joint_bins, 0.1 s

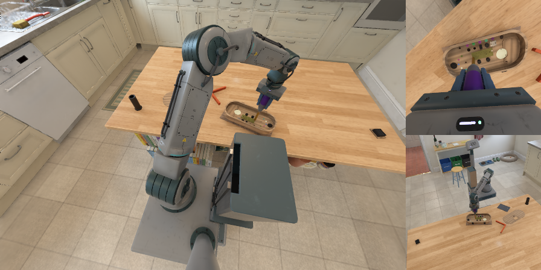R joints 100 40 -41 83 28 67 -26, -282 -463 160, 0 0 -100, 87 -50 0, 34. Torso joints 430. Base. Head -80 58. Camera -65 82 667, 9 -52 -85, -99 -17 0

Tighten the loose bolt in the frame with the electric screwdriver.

125 130 123 128 132 129 151 57 128 128 128 128 128 128
